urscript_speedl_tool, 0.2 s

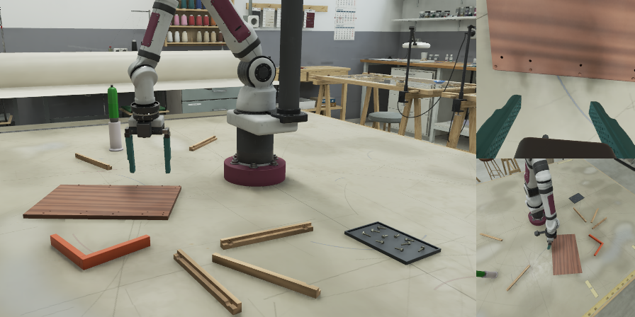R -226 331 1125, 0 99 14, -100 0 2, 80. Camera 379, 0 26 97, 100 0 0

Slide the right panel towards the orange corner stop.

speedl(in_tool([0.012, 0.014, 0.028, 0.00, 0.00, 0.00]), a=5)
rq_move(0)
